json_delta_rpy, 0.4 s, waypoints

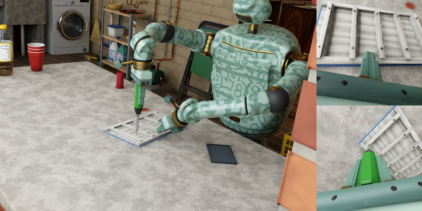R 668 -105 935, -1 0 -100, -43 -90 1, 31. L 559 -85 794, -6 -76 -65, -100 8 -1, 0. Base. Camera 1628 897 1415, -69 -65 -34, -71 70 9

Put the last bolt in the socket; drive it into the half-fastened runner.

{"right": {"position": {"x": -0.7, "y": 0.0, "z": -3.8}, "rotation": {"roll": 0.0, "pitch": -0.2, "yaw": 0.0}, "grip": 0.19}, "left": {"position": {"x": -0.9, "y": -0.6, "z": 1.4}, "rotation": {"roll": 0.0, "pitch": 0.1, "yaw": 0.0}}, "base": {"forward": -0.1, "left": -0.1, "turn_left": 0.0}}
